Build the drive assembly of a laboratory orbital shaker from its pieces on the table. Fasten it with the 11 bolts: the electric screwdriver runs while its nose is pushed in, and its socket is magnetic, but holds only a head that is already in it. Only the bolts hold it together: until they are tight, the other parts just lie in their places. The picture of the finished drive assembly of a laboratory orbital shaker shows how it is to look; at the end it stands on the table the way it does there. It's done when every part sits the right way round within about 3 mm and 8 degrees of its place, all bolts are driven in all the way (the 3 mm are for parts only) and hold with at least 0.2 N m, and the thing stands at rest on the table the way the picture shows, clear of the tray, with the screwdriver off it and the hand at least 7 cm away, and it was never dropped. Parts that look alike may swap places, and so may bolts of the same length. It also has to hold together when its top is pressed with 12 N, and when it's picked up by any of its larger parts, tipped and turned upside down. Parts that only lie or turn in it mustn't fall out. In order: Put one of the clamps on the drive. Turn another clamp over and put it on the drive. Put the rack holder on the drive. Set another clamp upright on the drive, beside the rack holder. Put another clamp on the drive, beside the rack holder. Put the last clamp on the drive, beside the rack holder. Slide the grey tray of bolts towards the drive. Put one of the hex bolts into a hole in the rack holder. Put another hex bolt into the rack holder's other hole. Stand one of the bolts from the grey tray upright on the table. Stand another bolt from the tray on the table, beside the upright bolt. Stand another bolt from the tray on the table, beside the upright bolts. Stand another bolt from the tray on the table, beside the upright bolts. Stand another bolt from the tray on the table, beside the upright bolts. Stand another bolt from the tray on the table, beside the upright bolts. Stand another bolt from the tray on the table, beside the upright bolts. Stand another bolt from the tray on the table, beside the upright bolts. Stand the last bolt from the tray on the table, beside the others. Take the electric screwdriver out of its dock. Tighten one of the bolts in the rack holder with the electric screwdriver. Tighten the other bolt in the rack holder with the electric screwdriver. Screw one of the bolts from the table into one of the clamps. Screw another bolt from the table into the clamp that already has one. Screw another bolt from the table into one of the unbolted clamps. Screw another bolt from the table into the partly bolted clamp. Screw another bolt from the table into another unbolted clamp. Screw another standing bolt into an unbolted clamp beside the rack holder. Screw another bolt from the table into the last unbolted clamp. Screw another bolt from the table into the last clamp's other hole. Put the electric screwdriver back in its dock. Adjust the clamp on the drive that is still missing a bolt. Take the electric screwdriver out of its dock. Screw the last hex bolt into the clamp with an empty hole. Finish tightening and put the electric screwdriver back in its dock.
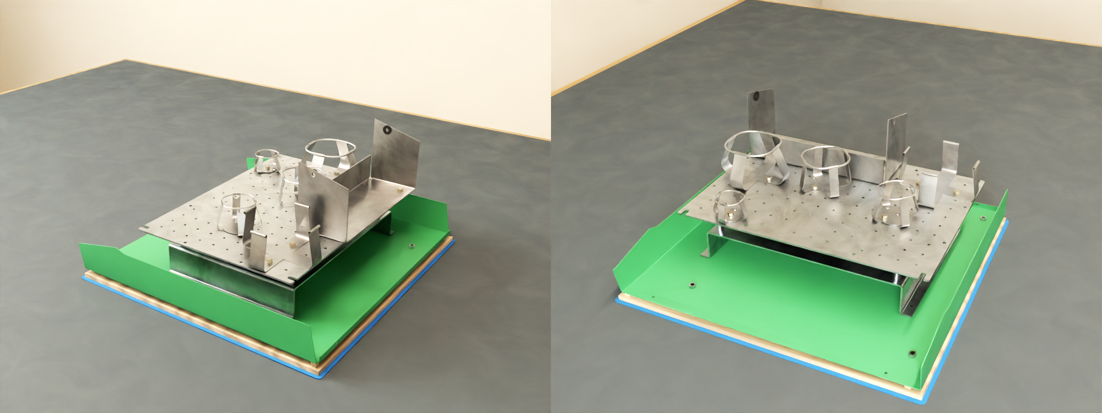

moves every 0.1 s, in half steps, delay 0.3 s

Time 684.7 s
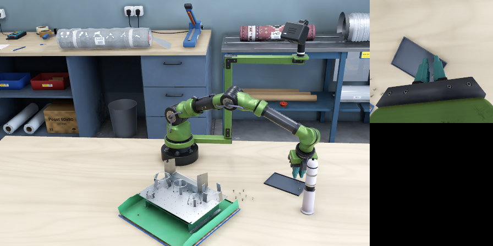C526 R605726579499593536600501501015e540647594

hold
hold
R500500500
hold
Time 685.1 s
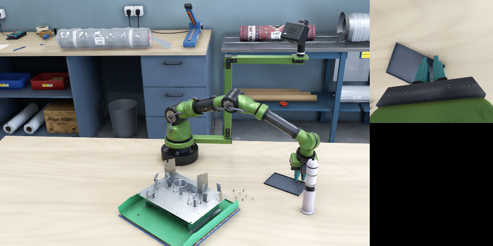C526 R607729580502593537600500494015e541649594

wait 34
R500500500500500500496
R500502500500504500500
R498504499500510500500
R497508497500512500506
R497514497500508500500
R498514499
R498508499
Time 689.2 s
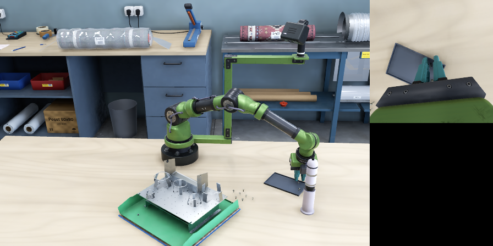C526 R606730580503593537600500491012e541648593

R500502500
hold
hold
hold
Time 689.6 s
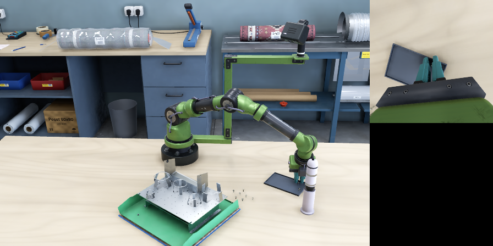C526 R606732580505593537599500487012e540648593

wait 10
R500500500500500500489
hold
hold
hold
hold
hold
hold
hold
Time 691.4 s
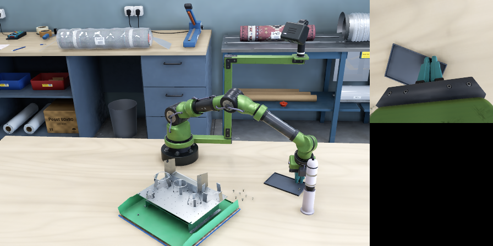C526 R606732580505593537599500487006e540648593

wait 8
R500492500500502500500
R498482501500506500500
R491484504500516500500
R484494504500524500500
R484508504500520500500
R491518502500512500500
R496516501
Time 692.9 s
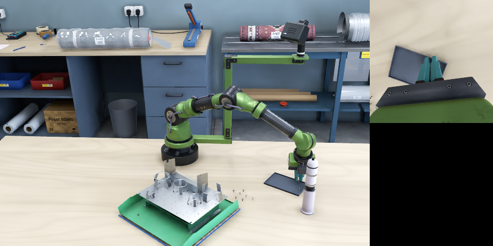C526 R605730580507593536598500482006e539645593

R498508499
hold
hold
hold
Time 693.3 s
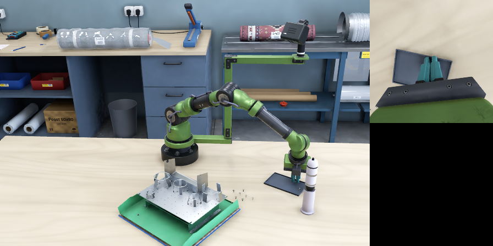C526 R603732581511593535596500472006e537642593

hold
hold
hold
R500502500500500500515
R500502500500500500505
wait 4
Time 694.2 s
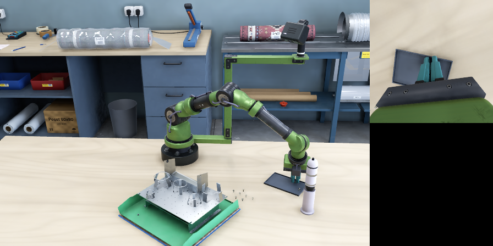C526 R603732581511593536596500472015e536642593

hold
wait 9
R500494500
R500478500
R495468495498500501500
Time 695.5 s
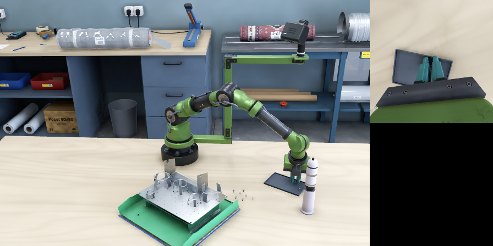C526 R603732581511593536596500472011e537642593

R488466482495500503500
R474468466489500503500
R455468442482500506500
R443470427476500506500
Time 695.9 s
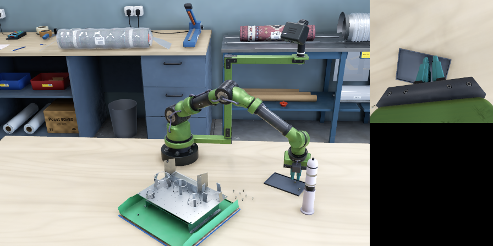C526 R602728580510593534596500472011e536640594

R439470419473500507500
R437470417473500509500
R439472417475500510500
R448476430478500506500
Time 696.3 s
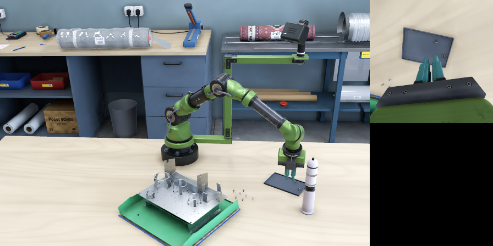C526 R592721567507598521596499472011e531634596

R462482450482500506500
R475490469489500503500
R491496487
hold
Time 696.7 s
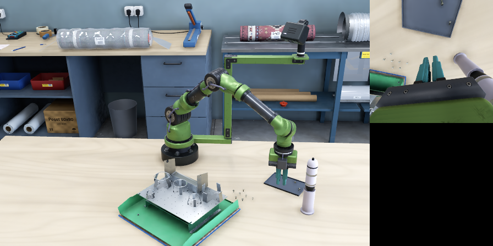C526 R580715551501600503596500472011e526629597

hold
hold
R500500500
hold
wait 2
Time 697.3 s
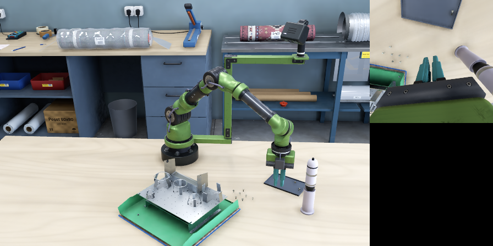C526 R578714548500600500596500472011e525627597

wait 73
R506502508504500499500
R516506519509500498504
R529514537516500496500
R545520556525500492500
R554522568532500490500
R560524576534502490503
R562524579534502490500
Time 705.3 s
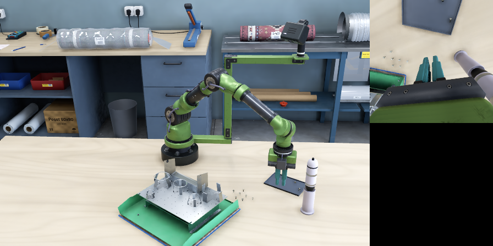C526 R582716552502600506596500472011e526629596

R562520577534500488504
R553520564532500490500
R542522551525500492500
R528526534516500494500
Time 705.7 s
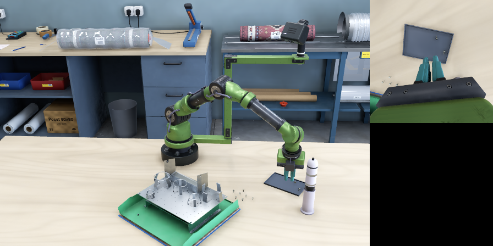C526 R594721568509595530596500471014e531636593

R512530518
R502522507502500499500
hold
R500502500
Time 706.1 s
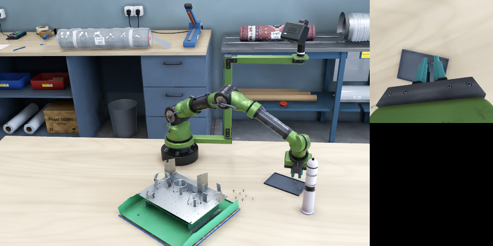C526 R603726579514587547596500471015e535644590

hold
hold
hold
hold
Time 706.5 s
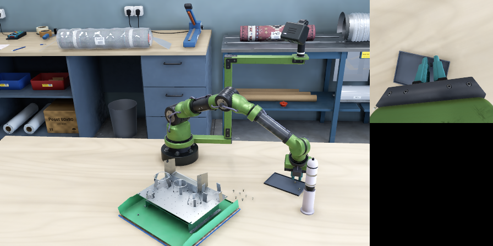C526 R604729580515587548596500471015e535646590

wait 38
R500500500500500500496
R498506499500498500500
R494512500500494500500
R494514500500496500506
R498514499
hold
R500504500
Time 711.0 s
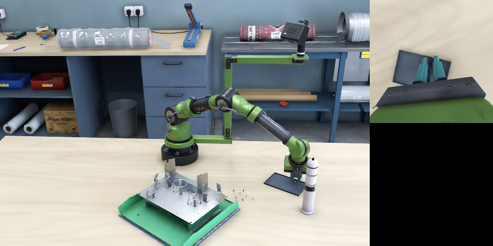C526 R603730581513587548596500473011e535646589

hold
R500500500
hold
hold
